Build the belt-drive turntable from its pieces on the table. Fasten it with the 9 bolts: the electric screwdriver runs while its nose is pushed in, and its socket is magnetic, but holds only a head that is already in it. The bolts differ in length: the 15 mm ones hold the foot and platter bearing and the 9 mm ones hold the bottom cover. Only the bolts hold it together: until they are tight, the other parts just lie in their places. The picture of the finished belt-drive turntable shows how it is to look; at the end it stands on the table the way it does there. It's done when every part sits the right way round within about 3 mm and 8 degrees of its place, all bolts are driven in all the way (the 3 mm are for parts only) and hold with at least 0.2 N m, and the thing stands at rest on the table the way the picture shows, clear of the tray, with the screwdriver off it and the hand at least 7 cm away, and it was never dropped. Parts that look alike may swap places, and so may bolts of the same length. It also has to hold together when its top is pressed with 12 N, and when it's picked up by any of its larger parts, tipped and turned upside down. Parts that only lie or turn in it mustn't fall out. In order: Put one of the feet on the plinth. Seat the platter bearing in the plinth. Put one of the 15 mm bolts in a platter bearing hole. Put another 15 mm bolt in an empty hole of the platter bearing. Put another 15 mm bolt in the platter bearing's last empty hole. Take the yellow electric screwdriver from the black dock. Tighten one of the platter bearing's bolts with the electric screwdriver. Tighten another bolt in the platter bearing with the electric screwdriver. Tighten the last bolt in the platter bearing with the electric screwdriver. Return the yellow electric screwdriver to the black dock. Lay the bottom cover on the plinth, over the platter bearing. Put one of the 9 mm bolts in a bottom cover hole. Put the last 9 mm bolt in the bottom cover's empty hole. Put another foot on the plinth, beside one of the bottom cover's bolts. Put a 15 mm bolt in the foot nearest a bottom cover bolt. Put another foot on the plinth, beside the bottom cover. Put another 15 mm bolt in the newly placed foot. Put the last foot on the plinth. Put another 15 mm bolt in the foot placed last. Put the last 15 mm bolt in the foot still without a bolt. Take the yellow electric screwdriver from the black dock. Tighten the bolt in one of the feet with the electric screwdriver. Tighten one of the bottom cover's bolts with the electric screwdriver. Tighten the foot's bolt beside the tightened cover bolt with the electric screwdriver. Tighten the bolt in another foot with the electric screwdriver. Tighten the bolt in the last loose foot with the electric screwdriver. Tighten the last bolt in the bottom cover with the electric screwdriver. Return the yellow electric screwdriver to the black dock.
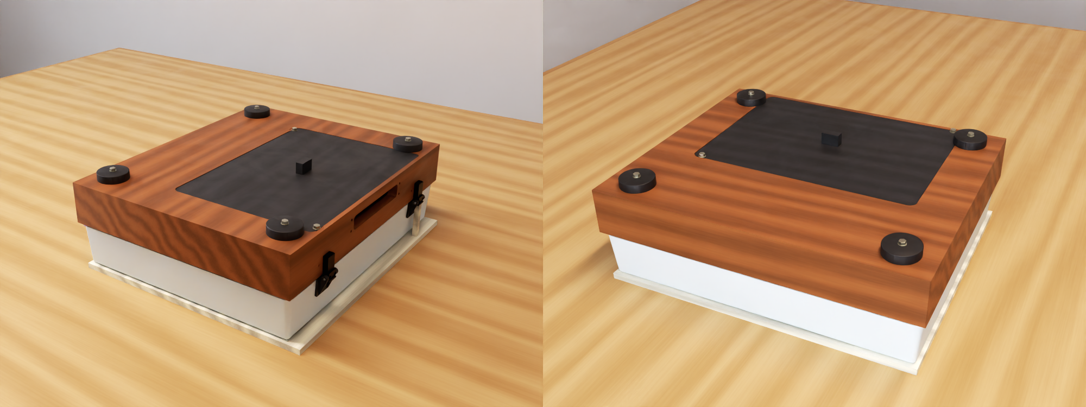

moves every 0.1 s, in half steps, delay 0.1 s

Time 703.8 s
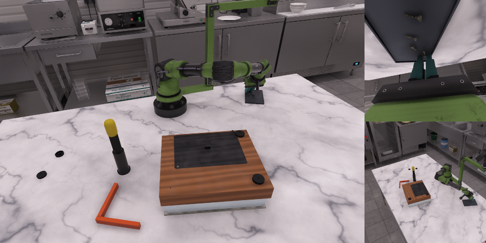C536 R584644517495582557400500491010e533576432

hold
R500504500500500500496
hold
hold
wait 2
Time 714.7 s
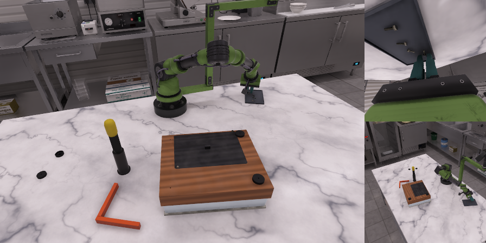C536 R586643516518584552406500534011e528560435

R500496500469500512500
R500496500466500512500
R500494500466500512500
R500494500466500512500
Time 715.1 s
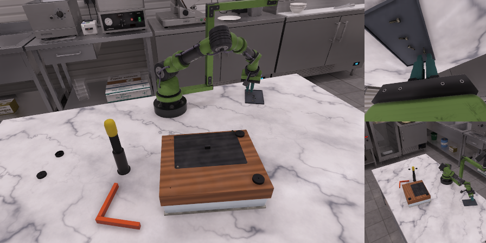C536 R585642516512594533406500534013e532551447

R501494498467500511497e515472575
R501494498470500510500e510470581
R502496501476500510500e506476574
R502502501483500507507
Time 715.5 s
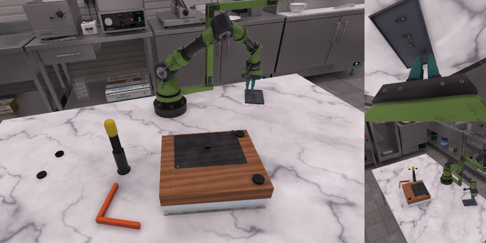C536 R585641516504599513406500534016e535545463

R500510500490500503500e506498529
R500516500
R500512500
hold
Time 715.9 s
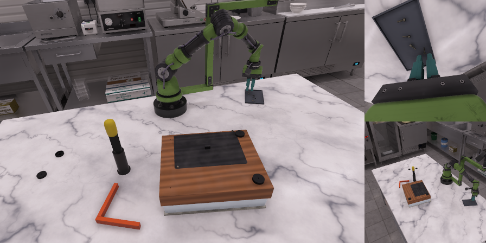C536 R586642516500600502406499534013e536544470

hold
hold
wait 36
R500502500500504500500
R502506501500508500500e498492516
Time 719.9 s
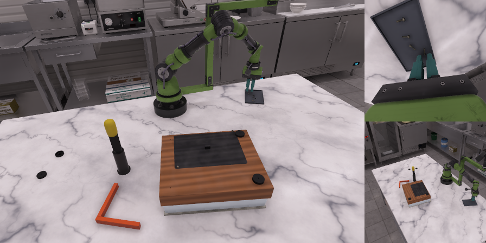C536 R586643516500600502406500534013e536544470

R502506501500510500500
R500506500500508500500e496492519
R500506500500506500500
R500506500
